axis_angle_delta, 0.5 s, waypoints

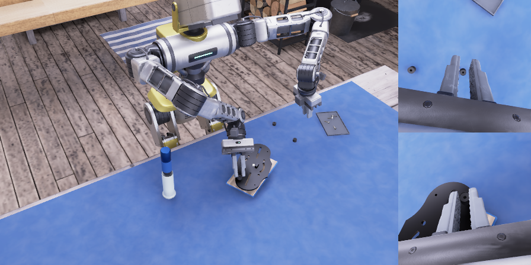R 449 -40 828, 75 -35 -56, -42 -91 0, 14. L 351 338 883, 1 24 -97, 100 -5 0, 15. Base. Camera 1171 -601 1854, -65 36 -68, 48 88 0

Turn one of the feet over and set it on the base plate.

right position: -0.1 -0.2 -0.9; gripper: 0.0
base: 0.0 0.0 0.0
